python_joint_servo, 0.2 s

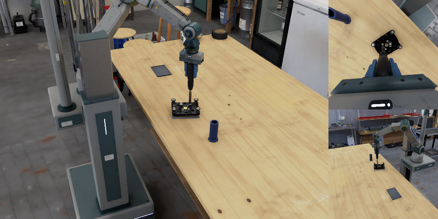R joints 78 36 -53 98 32 63 86, -165 -459 224, 0 0 -100, 74 68 0, 35. Torso joints 495. Base. Camera -1564 210 1006, 79 -30 -54, -36 -93 -1
arm.servo_j([1.365, 0.627, -0.932, 1.712, 0.559, 1.096, 1.494])
arm.gripper.move(0.035)
torso.move(0.495)
base.move(0.000, 0.000, 0.000)

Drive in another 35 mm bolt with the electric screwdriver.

arm.servo_j([1.337, 0.589, -0.958, 1.728, 0.530, 1.110, 1.507])
arm.gripper.move(0.025)
